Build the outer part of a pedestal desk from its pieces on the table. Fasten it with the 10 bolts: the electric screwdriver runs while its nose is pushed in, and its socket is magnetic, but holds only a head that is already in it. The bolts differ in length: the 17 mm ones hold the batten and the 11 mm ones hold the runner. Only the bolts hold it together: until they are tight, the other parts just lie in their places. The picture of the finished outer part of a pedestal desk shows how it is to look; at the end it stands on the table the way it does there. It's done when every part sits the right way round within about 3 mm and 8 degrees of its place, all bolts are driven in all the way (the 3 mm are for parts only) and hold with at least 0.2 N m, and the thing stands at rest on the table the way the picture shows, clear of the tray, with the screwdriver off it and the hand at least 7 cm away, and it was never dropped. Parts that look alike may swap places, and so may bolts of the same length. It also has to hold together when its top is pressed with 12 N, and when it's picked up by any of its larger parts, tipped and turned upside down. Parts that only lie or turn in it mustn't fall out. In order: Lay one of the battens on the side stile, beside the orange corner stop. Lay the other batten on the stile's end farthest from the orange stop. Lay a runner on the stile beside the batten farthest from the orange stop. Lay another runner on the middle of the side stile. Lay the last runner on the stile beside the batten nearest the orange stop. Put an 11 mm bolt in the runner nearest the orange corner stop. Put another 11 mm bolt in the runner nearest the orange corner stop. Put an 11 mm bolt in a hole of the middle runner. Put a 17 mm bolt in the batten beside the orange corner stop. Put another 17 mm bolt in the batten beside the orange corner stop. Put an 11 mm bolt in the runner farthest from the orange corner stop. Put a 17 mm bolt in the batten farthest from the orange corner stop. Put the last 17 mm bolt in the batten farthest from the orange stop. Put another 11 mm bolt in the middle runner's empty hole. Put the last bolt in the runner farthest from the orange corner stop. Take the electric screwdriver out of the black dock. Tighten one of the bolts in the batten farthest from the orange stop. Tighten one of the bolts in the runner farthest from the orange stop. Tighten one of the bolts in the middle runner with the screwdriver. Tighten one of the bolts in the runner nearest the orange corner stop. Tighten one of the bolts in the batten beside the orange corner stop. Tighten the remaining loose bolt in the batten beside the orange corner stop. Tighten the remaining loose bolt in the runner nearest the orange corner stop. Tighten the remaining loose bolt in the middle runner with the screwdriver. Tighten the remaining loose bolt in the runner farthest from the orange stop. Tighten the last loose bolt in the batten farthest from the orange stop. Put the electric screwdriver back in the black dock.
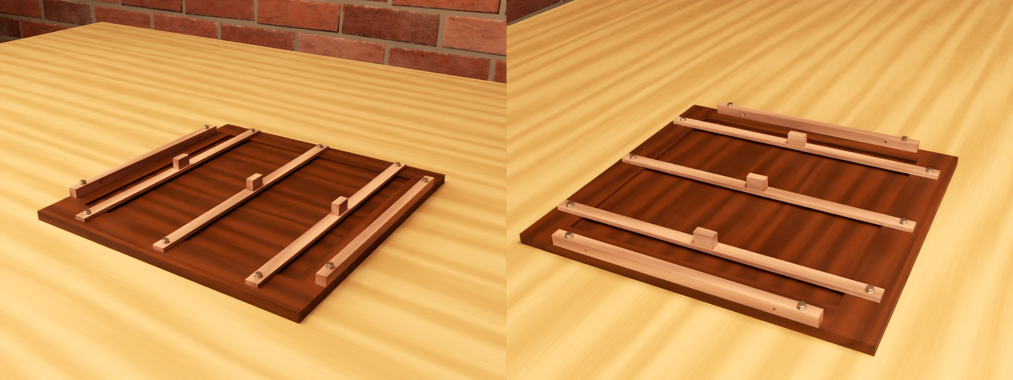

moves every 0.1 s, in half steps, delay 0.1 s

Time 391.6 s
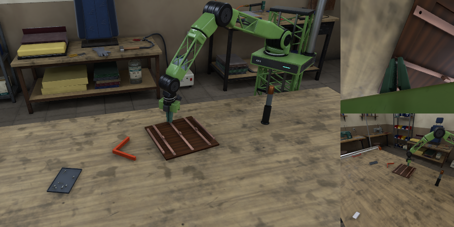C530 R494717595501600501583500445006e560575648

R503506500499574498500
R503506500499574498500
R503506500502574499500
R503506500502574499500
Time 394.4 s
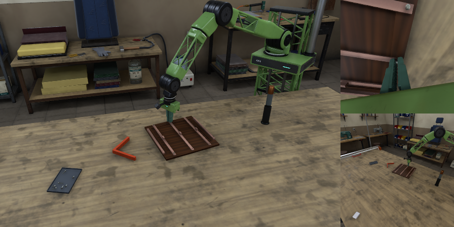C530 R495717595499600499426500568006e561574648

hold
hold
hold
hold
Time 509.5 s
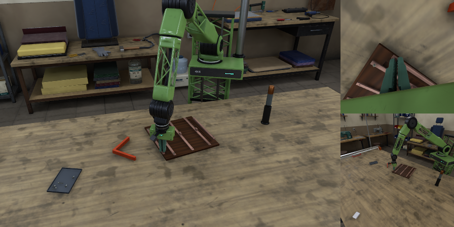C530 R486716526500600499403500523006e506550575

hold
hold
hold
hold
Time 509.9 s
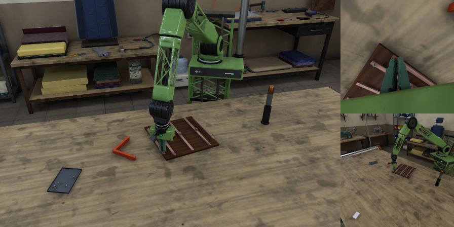C530 R486716526500600499403500523006e506550575

hold
hold
hold
hold
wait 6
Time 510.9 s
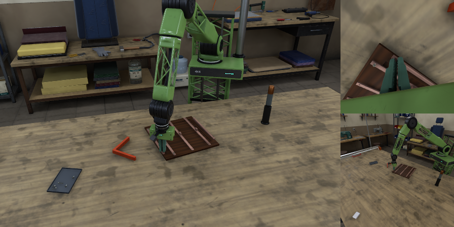C530 R486716526500600499403500523006e506550575

hold
hold
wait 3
R500500500500500500514
R500500500500500500505
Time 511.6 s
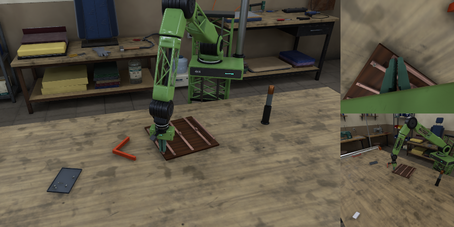C530 R486716526500600499403500523006e506550575

hold
R500500500500500500492
R500494500500500500510
R501486502
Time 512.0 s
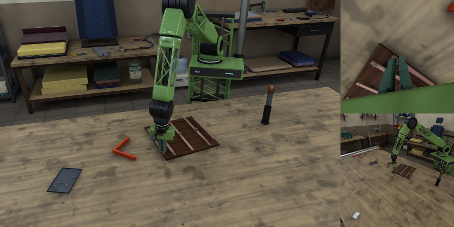C530 R486716526500600499403500523013e506550576

R501478504500500500506
R502476506
R502482506
R500492503
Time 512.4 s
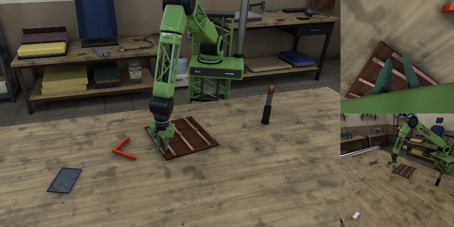C530 R487712527500600498403500523026e507546577

hold
hold
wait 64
R500498500
R500488500
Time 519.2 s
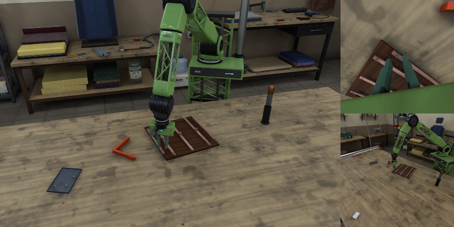C530 R487711527500600499403500523026e507545578

R500474500
R500466500
R500466500
R500478500
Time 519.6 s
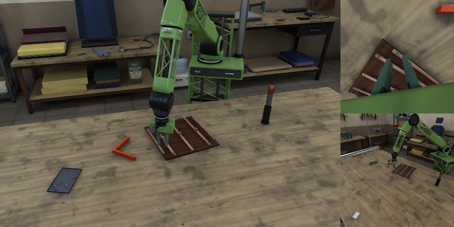C530 R487706527500600498403500523026e508542580

R500490500
hold
hold
hold
B500499500
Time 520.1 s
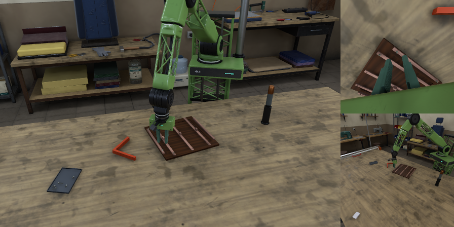C530 R487703527500600499403500523026e509540581

B502495501
B505490502
B508484503
B510478504
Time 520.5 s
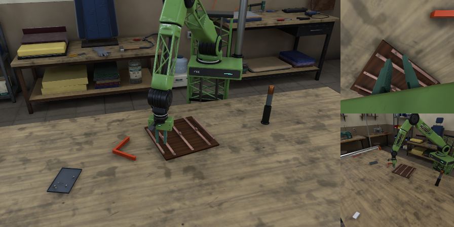C530 R484703526500600499403500523026e507540581

B512473505
B515468505
B517463506
B519458507
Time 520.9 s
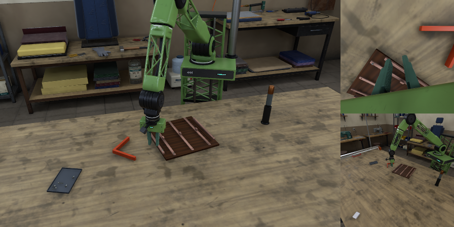C530 R474703522500600499402500522026e497540577

B521454508
B522450509
B523446510
B524443510
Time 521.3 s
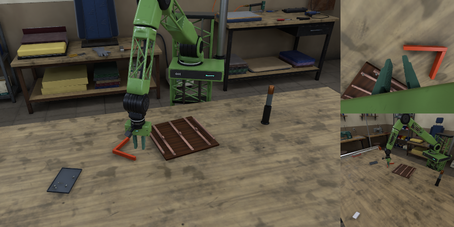C530 R458703515500600499402500519026e480540571

B525440511
B526437511
B526434511
B526432511
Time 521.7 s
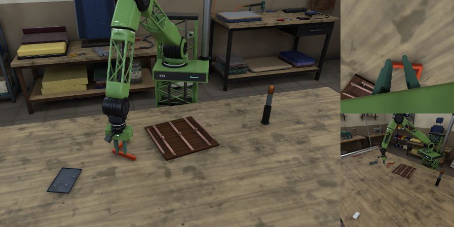C530 R437703506500600499401500516026e458540563

B526431512
B526430512
B525429512
B524429512
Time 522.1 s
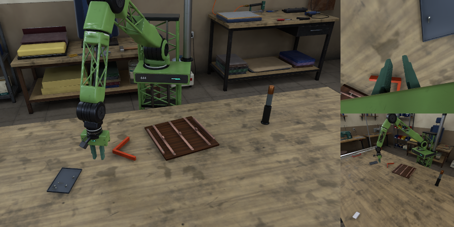C530 R413703496500600499401500513026e432540554

B524430512
B523431512
B521432512
B520434511
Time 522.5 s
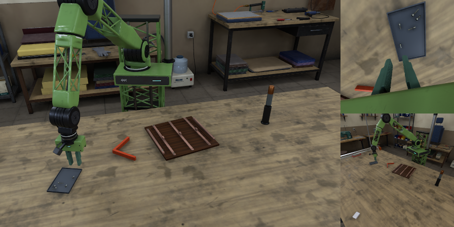C530 R390703487500600499400500509026e407540545

B519437510
B517440510
B516443510
B515446509
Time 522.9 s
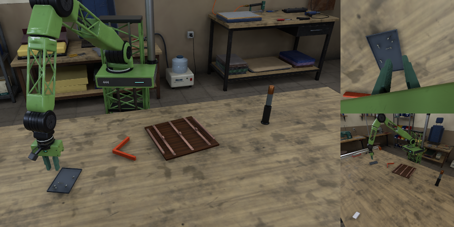C530 R370703479500600499400500506026e384540537

B513450508
B511455507
B510461507
B509466506
